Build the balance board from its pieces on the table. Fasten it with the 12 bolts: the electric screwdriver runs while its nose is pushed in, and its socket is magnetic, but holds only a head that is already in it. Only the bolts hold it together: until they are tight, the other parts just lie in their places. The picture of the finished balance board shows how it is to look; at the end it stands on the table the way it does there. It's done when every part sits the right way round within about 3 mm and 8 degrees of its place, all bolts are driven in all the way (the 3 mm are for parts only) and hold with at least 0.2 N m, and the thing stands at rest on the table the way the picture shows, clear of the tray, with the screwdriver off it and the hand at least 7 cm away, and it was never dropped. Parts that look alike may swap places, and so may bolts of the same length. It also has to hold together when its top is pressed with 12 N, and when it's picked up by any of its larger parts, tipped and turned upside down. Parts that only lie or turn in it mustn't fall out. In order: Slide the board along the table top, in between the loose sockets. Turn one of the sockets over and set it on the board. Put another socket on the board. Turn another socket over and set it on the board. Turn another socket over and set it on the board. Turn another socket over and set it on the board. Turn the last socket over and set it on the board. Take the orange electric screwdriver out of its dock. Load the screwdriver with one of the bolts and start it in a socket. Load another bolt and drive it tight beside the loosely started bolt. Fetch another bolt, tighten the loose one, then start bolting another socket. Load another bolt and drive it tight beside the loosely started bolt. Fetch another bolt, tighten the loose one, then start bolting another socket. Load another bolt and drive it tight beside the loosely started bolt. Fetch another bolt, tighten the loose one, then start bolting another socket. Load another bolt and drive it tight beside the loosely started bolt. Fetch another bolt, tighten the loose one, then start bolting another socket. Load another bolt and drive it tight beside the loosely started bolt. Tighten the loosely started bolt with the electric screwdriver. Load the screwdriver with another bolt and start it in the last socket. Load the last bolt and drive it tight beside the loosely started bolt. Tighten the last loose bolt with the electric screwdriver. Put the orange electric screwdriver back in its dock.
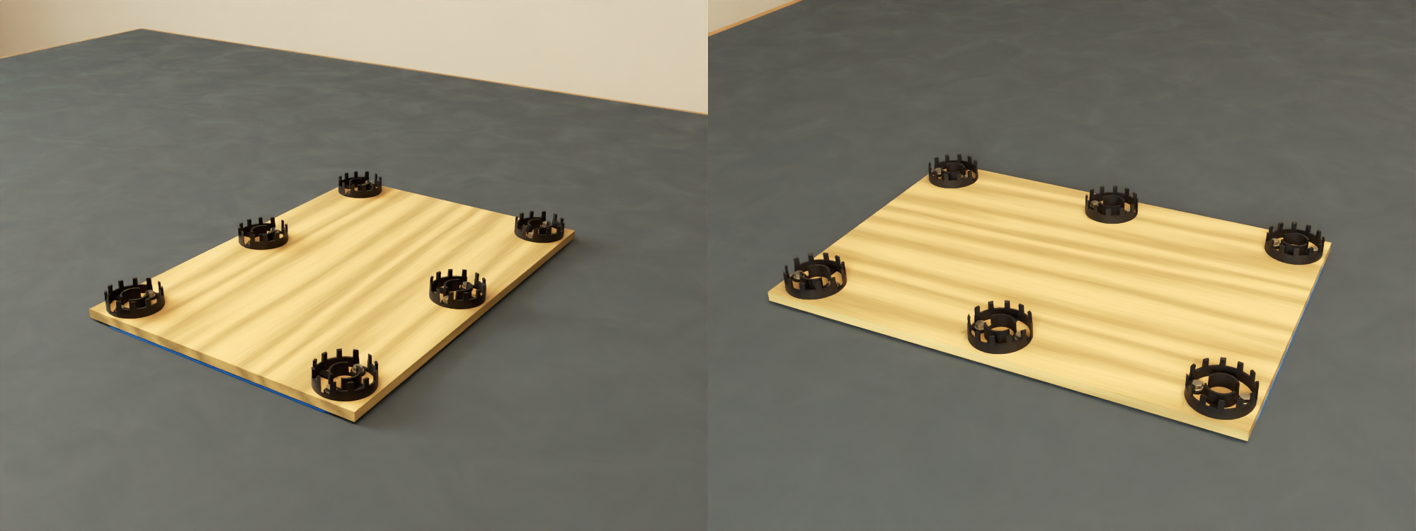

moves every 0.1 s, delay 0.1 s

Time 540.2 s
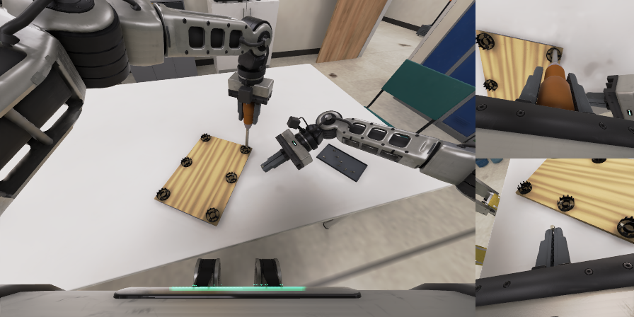C552 R520603320422556473467500594002e608555281 L509582353500600499592500460037e454516307 E500552

hold
L500500500
hold
L500501501
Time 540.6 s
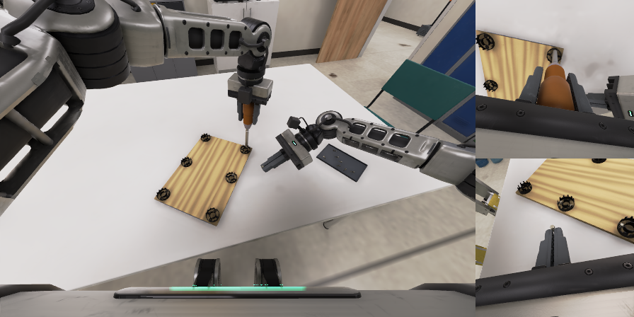C552 R520603320422556473467500594002e608555281 L509583353500600499592500460037e454516307 E500552

hold
L500501500
hold
L500500500
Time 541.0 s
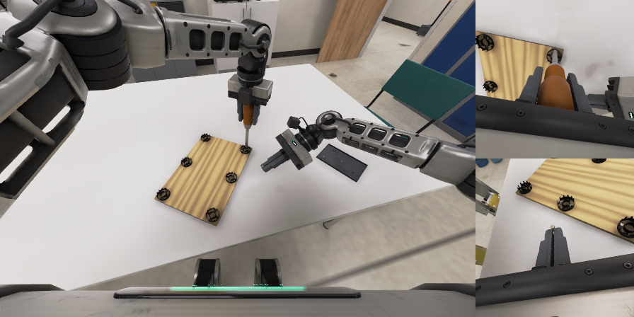C552 R520603320422556473467500594002e608555281 L509583353500600499592500460037e455516307 E500552

hold
L500501500
hold
hold
L501502500
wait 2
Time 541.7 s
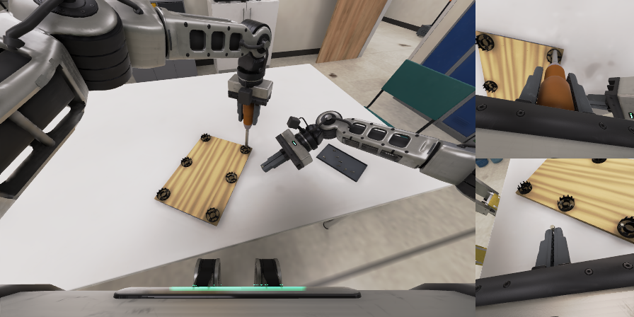C552 R520603320422556473467500594002e608555281 L509584353500600499592500460037e455517307 E500552

L500502500
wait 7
L500501500
L500499500
L500498500
hold
L500499500
hold
hold
L499500500
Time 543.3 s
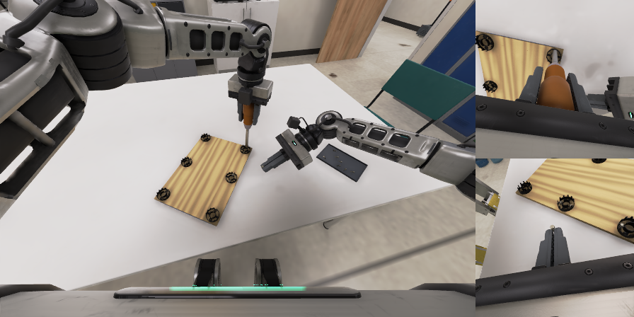C552 R520603320422556473467500594002e608555281 L509583353500600499592500460037e455517307 E500552

hold
hold
L501499500
hold
L501499500
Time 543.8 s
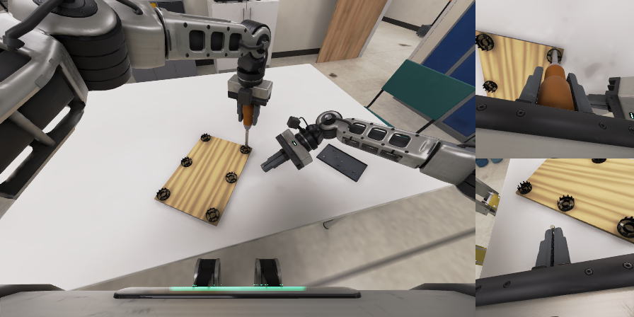C552 R520603320422556473467500594002e608555281 L509584353500600499592500460037e455517307 E500552

hold
hold
L500500501
L499500501
L499499500
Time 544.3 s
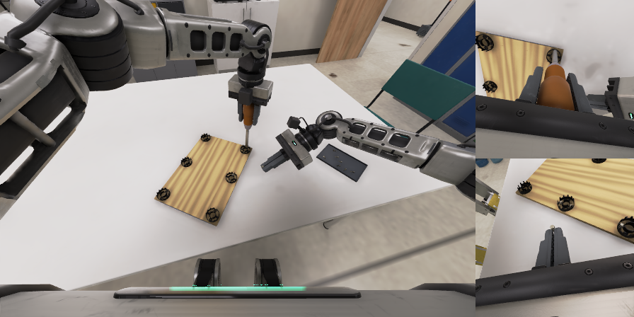C552 R520603320422556473467500594002e608555281 L509584353500600499592500460037e455517307 E500552

hold
L500499500
L500500500
hold
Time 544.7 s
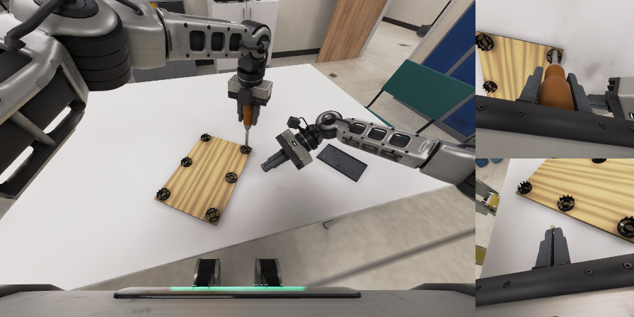C552 R520603320422556473467500594002e608555281 L509584353500600499592499460037e455517307 E500552

L500500500
hold
hold
hold
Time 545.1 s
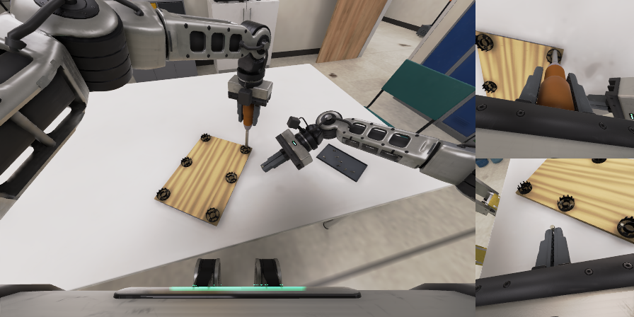C552 R520603320422556473467500594002e608555281 L509584353500600499592499460037e455517307 E500552

hold
hold
hold
hold
L500500501
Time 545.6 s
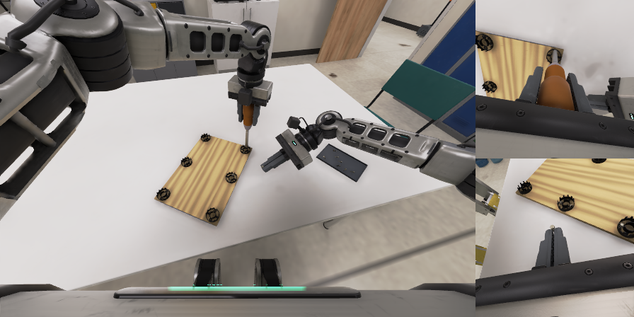C552 R520603320422556473467500594002e608555281 L509584353500600499592499460037e455517307 E500552

L500501501
L500502500
L500503500
L500505500
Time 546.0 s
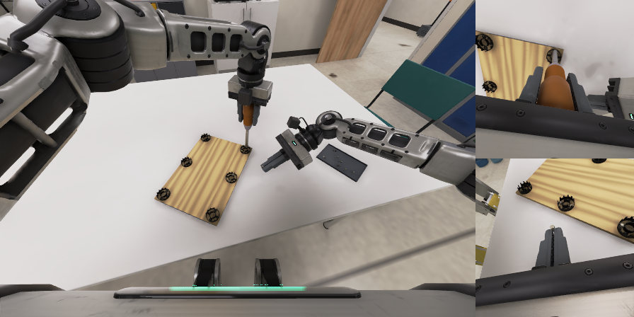C552 R520603320422556473467500594002e608555281 L509584353500600499592500460037e455517307 E500552

L500507500
hold
L500506500
hold
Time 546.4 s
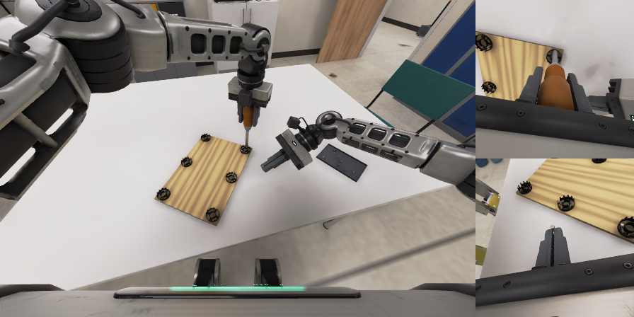C552 R520603320422556473467500594002e608555281 L509585353500600499592500460037e455518308 E500552

hold
hold
L499505500
hold
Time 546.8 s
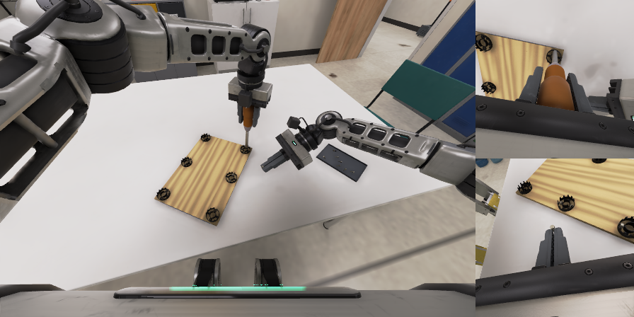C552 R520603320422556473467500594002e608555281 L509585353500600499592500460037e455518308 E500552

hold
hold
hold
hold
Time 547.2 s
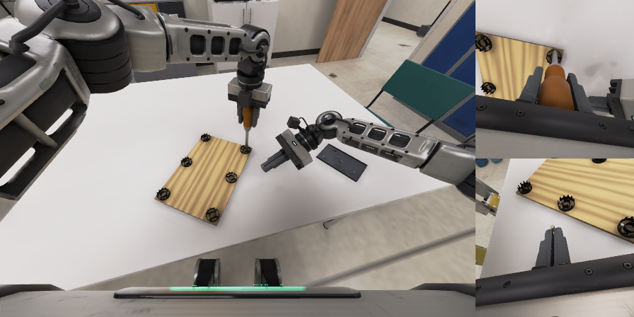C552 R520603320422556473467500594002e608555281 L509585353500600499592499460037e455518308 E500552

L500505500
hold
hold
hold
